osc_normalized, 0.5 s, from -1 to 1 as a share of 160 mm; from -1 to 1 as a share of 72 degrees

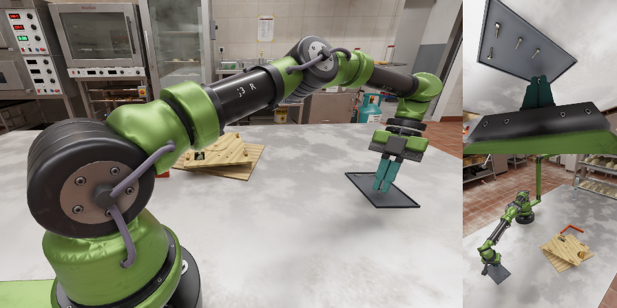R 231 -479 32, -23 25 -94, -73 -68 0, 6. Camera -174 -122 314, 90 -2 -43, -3 -100 -1

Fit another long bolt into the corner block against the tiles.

[-0.003, -0.012, 0.000, 0.001, -0.001, 0.287, 0.93]
